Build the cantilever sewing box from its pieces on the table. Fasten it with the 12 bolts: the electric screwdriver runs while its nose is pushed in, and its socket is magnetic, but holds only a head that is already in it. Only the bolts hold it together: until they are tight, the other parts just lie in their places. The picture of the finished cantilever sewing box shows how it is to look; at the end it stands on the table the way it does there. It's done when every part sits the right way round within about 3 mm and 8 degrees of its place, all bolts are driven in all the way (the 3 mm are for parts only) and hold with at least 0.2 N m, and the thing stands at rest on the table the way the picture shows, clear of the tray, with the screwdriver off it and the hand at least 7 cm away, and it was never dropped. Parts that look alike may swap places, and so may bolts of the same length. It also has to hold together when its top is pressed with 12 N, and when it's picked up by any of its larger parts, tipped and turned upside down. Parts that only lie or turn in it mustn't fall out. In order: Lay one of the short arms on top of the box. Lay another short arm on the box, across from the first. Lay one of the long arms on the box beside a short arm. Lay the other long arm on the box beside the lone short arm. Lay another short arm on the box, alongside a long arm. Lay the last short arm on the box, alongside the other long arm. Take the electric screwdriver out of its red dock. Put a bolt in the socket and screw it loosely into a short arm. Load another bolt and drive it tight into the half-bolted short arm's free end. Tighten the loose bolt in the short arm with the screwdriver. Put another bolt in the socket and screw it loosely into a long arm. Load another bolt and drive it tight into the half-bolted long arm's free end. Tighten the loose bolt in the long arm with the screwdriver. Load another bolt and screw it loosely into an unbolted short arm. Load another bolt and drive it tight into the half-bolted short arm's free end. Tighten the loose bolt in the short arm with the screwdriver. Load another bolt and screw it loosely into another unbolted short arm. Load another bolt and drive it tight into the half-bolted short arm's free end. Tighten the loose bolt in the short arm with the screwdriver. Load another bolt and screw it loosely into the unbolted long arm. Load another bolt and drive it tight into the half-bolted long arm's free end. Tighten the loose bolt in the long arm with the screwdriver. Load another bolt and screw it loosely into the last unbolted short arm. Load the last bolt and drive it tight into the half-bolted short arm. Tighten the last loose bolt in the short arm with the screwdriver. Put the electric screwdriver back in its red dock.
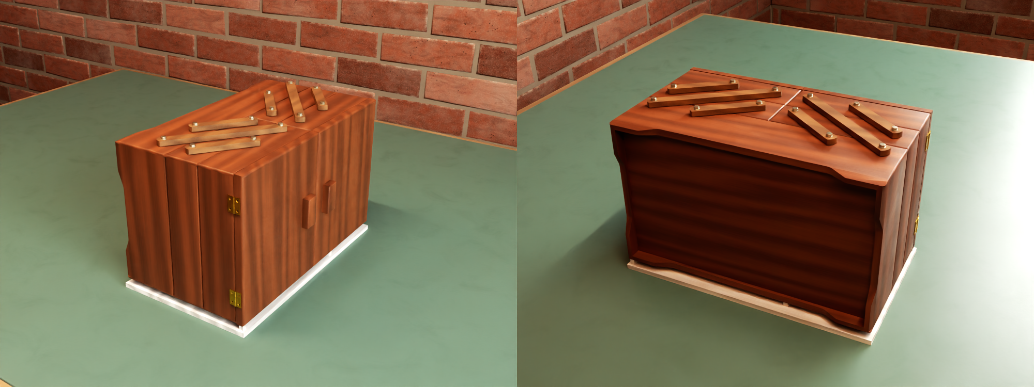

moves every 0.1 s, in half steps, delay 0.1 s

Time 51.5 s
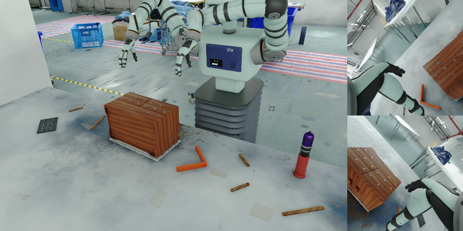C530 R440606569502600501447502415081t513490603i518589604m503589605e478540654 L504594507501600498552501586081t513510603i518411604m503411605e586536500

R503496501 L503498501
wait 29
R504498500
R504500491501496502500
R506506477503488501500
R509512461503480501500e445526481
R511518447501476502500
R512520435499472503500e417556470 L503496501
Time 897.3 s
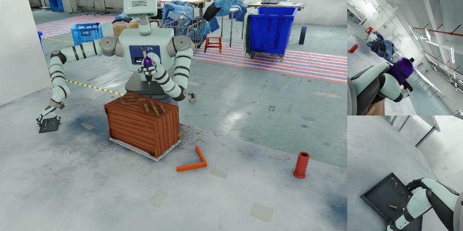C530 R319689565501600500403501475081t513489602i518591602m503592602e322615637 L461598517441495419419499559000t511464596i517473598m505463569e499662596

Li504519485
hold
hold
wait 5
Rt501519502
Rt501515502i500493502m500497501
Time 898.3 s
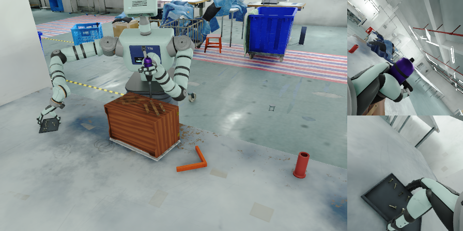C530 R320688565501600499403500475081t512493603i518586604m503590603e322615637 L461598517441495419419499559000t511464596i517473598m505463569e499662596

Rt500507501i500498501m500501500
Rt500508501i500491502m500488502
Rt500512501i500489502m500489502
Rt500509501i500491501m500491502
Rt500508501i500494501
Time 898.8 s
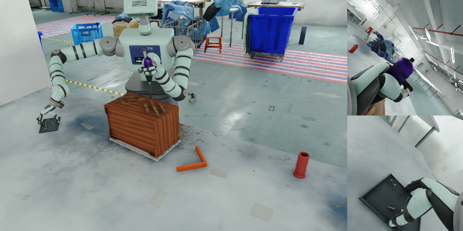C530 R319687565501600500403501476076t513496604i518583605m503586604e322614637 L461598517441495419419499559000t511464596i517473598m505463569e499662596

Rt500506501i500495501m500494501
Rt500506501
Rt500505501i500496501m500495501
hold
Rt500505501i500497500
Rt500504501
hold
hold
R502510504
Ri500498501m500496501
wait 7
Li504518486
hold
hold
Li504519485
hold
hold
Rt500502500i500499500m500497501
Rt500495498i500506498m500504499
Rt498488496i500513495m500511497
Rt500486494i500515494m500513496
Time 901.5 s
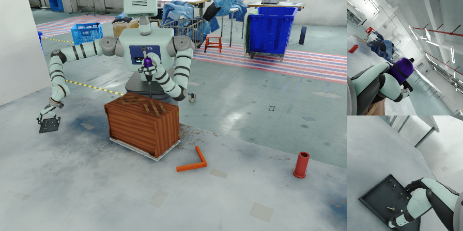C530 R319687565501600499403500475079t512494604i518584604m503586604e322614637 L461598517441495419419499559000t511464596i517473598m505463569e499662596

Rt500486494i500513494m500513496
Rm500506498
Rt501498499i500502499m500502499
Rm500499500
hold
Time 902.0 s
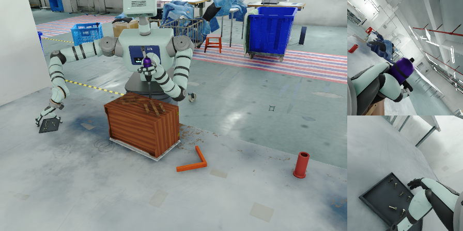C530 R319689565501600500403501475081t513479598i518599598m503599600e322615637 L460598517441495419419499559000t511464596i517473598m505463569e499662596

R500498502500502498500
R500500502
R502500502500500498500
hold
hold
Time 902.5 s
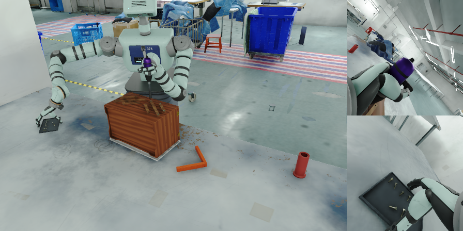C530 R319690565503600500403503476081t513480598i518599599m503599600e322615637 L460598517441495419419499559000t511464596i517473598m505463569e499662596

Rt500502501i500499501m500499501
Rt500505502i500497501
Rt500512504i500492503m500496501
Rt500518506i500488504m500493502
Rt500520505i500487504m500492502
Rt501519504
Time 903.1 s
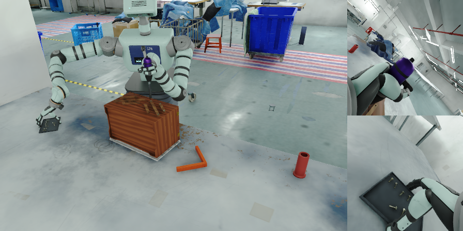C530 R319689565503600500403502476081t513488601i518591601m503595601e322615637 L461598517441495419419499559000t511464596i517473598m505463569e499662596

Ri499490503
Rt501519503i499488503m500495501
Rt500520504i499487504m500494502
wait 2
Rt501522503i500487503m500494502
Rt501523503i500486504m500494502
hold
Rm500493502
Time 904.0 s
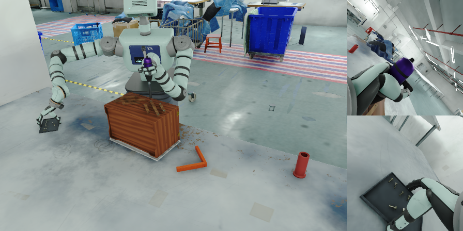C530 R319689565502600500403502476081t513489602i518592602m503593603e322615637 L461598517441495419419499559000t511464596i517473597m505463569e499662596

Ri500485504 Li504518486
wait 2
Ri499484504 Li504519485
hold
Rt500516502i500488503m500494501
Rt500513502i500489503m500495501
R498500500t500512502m500496501
R498498500t500513502i500488503
R498496500t500515502i500487503m500495501
R498496502t501516502
R498494502t501517502i500486503
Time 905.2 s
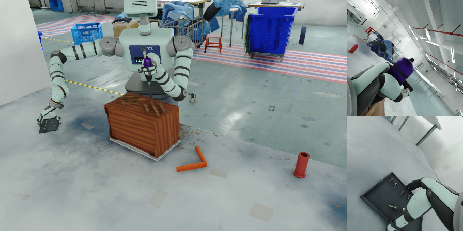C530 R319689565503600500403503476081t512489603i518592602m503593603e322615637 L460598517441495419419499559000t511464596i517473598m505463569e499662596

R498492502500500502500t500518503m500494501
Rt500519503i499485504
R500496502t500517502i499488503
Rt500518502i500489503m500489502
Rt500512503i500492503m500491502
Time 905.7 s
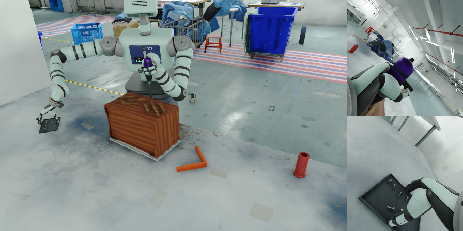C530 R319687565502600500403502476077t512496604i517584605m503588604e322614637 L461598517441495419419499559000t511464596i517473598m505463569e499662596

Rt501508502i500494502m500493502
R502502504t501506501i500497501m500496501
Rt501501500i500499500
Rt501500500i500501500m500498500
Rt500499500
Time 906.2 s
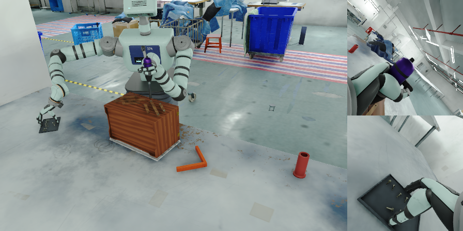C530 R319687565502600500403502476073t513499606i517582606m503585605e322614638 L460598517441495419419499559000t511464596i517473598m505463569e499662596

Rt500498500
Ri500501499m500499500
Rt500498499
Ri500502499
hold
Rt500498500
hold
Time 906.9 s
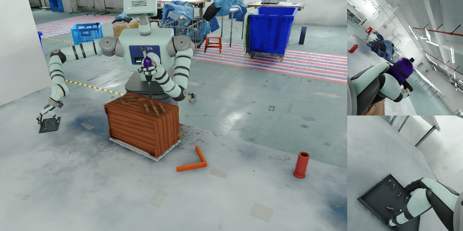C530 R319687565502600500403502476075t513497605i517583605m504585605e322614638 L460598517441495419419499559000t511464596i517473598m505463569e499662596

hold
hold
hold
hold
hold
hold
Li504518486
hold
hold
Li504519485
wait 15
R504502504
R504498502
R504492504500498500500
R504484506500492500500
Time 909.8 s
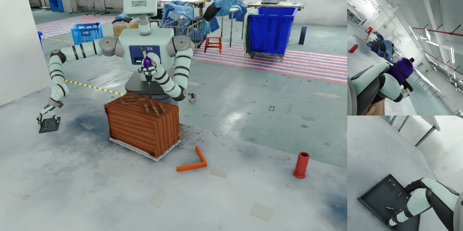C530 R319687565502600500403502476075t513497605i517584605m503585605e322613638 L460598517441495419419499559000t511464596i517473598m505463569e499662596

R501478512500486500500t500496499i500501500m500502500
R497478518500478500500t500495498i500504499
R502496502500500500500t500496499
hold
R504500498
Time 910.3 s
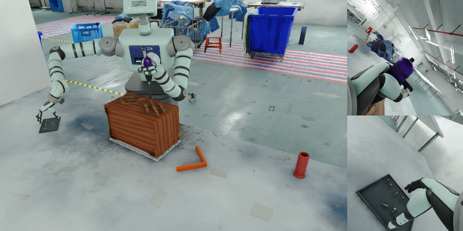C530 R319684566502600500405502470081t512492604i517587605m503587605e321612640 L460598517441495419419499559000t511464596i517473598m505463569e499662596

hold
hold
hold
Rm500499500
Rt500499500i498501500m500483499
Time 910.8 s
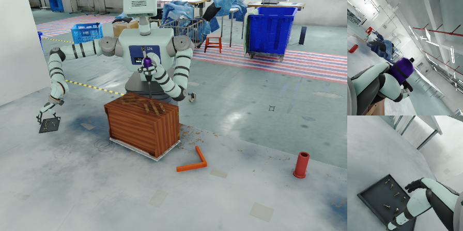C530 R319684566502600500405502470081t512491604i518587604m503587605e321611640 L460598517441495419419499559000t511464596i517473597m505463569e499662596

Ri497501500m500464488
Rt500498500i496501500m501454468
Rm502466463 Li504518486
hold
hold
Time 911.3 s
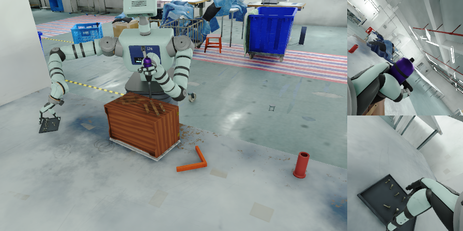C530 R319684566502600500405502470061t512489603i514587604m505539573e321611640 L460598517441495419419499559000t511464596i517473598m505463569e499662596

Rm500498494 Li504519485
Rm500499495
Rt501500500
hold
Rt500499500
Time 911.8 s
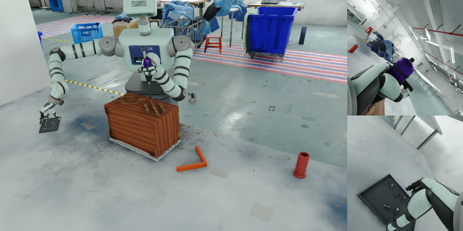C530 R319684566502600500405502470059t513490603i513587605m505536562e321611640 L460598517441495419419499559000t511464596i517473598m505463569e499662596

hold
hold
Rt500501500
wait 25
Li504518486
hold
hold
Li504519485
hold
hold
hold
hold
hold
R502494502500498500500t500509500i499494501
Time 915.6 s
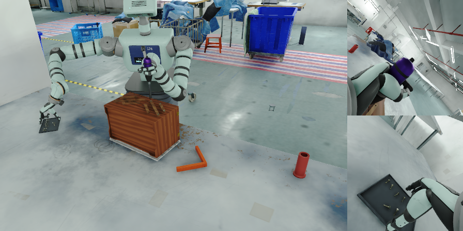C530 R319684566502600500405502470060t513490603i513587604m505536562e321611640 L460598517441495419419499559000t511464596i517473598m505463569e499662596

R502490500500492500500t500513496i499489495
R500486500498484500500t500516489i500488491
R500482502498476500500t500513488i500491489
R500478502500468500500t500511491i500492489
R498476500500466500500t501511495i501490493
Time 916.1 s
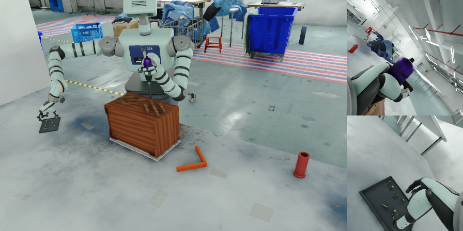C530 R318681566502600500412502453032t513509593i513571595m505536562e320608644 L460598517441495419419499559000t511464596i517473598m505463569e499662596

R498476500500466498500t501510498i501490496
R498476500500464498500t501510499i501491499
R494478498498464500500t501510500i501489500
R492478494498466498500t500506500i501490500
R492480492500466498500i501495500
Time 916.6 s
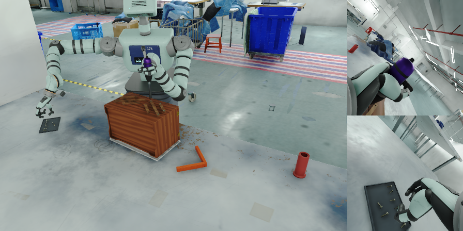C530 R316676565503600501432503427010t514524591i514555592m505536562e318602650 L460598517441495419419499559000t511464596i517473598m505463569e499662596

R490484493500466498500t500504500i500496500
R490488493498466498500t500497499i501497499
R488494493498464500500t501503497i502491496m500500498
R488502495500464500500t501508495i502487493m500500497
R492508496500466498500t501511495i502488494
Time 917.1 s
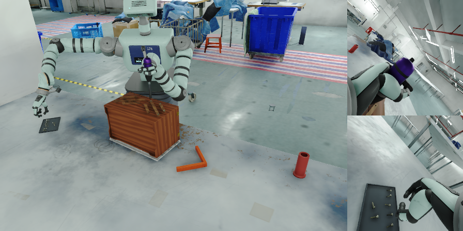C530 R313675562504600502461503408001t515527588i516546588m505536560e318601652 L460598517441495419419499559000t511464596i517473598m505463569e499662596

R496512496498466500500t501509496i501493497m500500497
R498514496498468500500t500497502i498510505m500500502
R498512498500470500500m500501503
R498512500500470500500t499495504
R500514500498470500500m500500502
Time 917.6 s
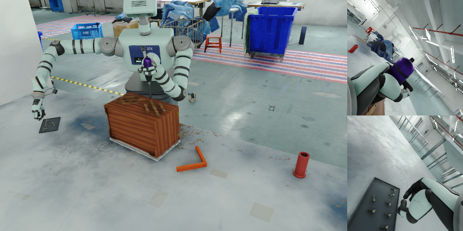C530 R311680561504600502490503401002t515529589i515551591m505537561e318605650 L460598517441495419419499559000t511464596i517473597m505463569e499662596

R500514500498468500500i500501501m500500501
R500516502500470500500
R502516504500474500500
R502514504498480500500
R502512502500488500500
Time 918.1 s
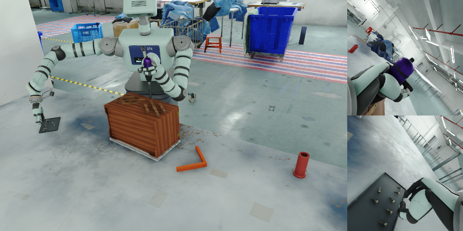C530 R311685560504600502515502401004t514527591i515552592m505537562e319612649 L460598517441495419419499559000t511464596i517473597m505463569e499662596

R502506502500494500500
R502500502 Li504518486
hold
hold
Li504519485
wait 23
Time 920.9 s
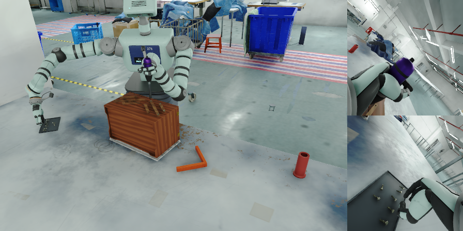C530 R311686560504600502518502402004t514527591i515552592m505537562e319614648 L460598517441495419419499559000t511464596i517473598m505463569e499662596

hold
hold
hold
hold
hold
hold
hold
hold
hold
Li504518486
hold
hold
Li504519485
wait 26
R504496502
R512502503500496500500
R520506505500494502500e502502492
R520510505500494502500
R516512505500494500500
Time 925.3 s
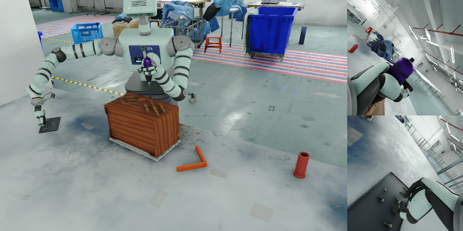C530 R314688561503600503521502402004t514527591i515552592m505537562e319614648 L460598517441495419419499559000t511464596i517473597m505463569e499661596

R510512505
R504510502
R502508500 Li504518486
R502506502
hold
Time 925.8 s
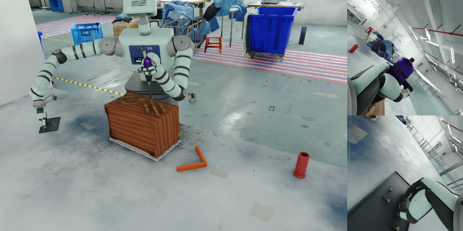C530 R315691561503600502523501403004t514527591i515551591m505537562e319616648 L461598517441495419419499559000t511464596i517473598m505463569e499661596

Rt501502500i500500501 Li504519485
Rt501502500i500499500
Rt501505498i500496498m500500498
Rt501508496i501493497m500500497
Rt501508496i501493497
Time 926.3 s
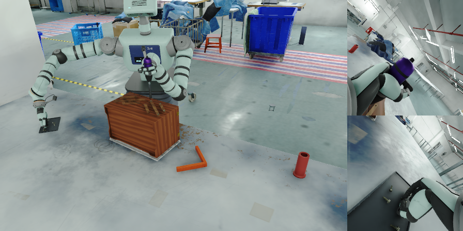C530 R315691561504600502523501403000t515532589i516548589m505537561e319616648 L461598517441495419419499559000t511464596i517473598m505463569e499661596

Rt501505498m500500497
Rt501505498i501496499m500500497
hold
Rt500506497i500496500m500500497
Rt500506497i500496500
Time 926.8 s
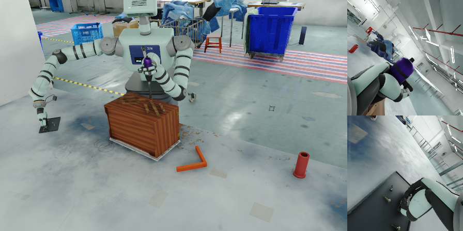C530 R315691561503600502523501403000t516534588i517544588m505537557e319616648 L460598517441495419419499559000t511463596i517473598m505463569e499661596

Rm500500498
Rm500500498
Rt500507497
Rm500501498
hold
Ri501496499
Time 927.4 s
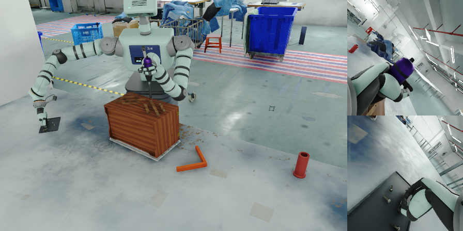C530 R315691561503600502523502403000t515535589i516544588m505538553e319616647 L461598517441495419419499559000t511464596i517473598m505463569e499661596

hold
hold
Rt501509495i501494498
R502498502t501510495i501493498
R502494504500502500500
R500490504500506500500t501509495i499493497
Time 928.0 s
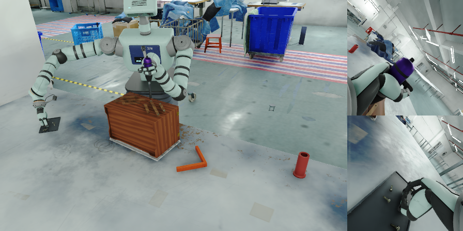C530 R315691561503600503522502403000t514536589i517543589m505538553e319616648 L460598517441495419419499559000t511464596i517473598m505463569e499661596

R500486506500510500500i502492496
R503488510500520500500t503510494i502491495
R503492514500526502500
R502496502500496500500t503511493i502491494
Rt503511493i502490494
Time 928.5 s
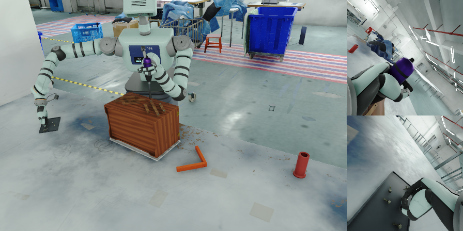C530 R315689563503600502509502400000t514536590i516543591m505538553e319612649 L460598517441495419419499559000t511464596i517473597m505463569e499661596

hold
R502496502
Rt503512493
hold
Rt502509495i501493495m500500501
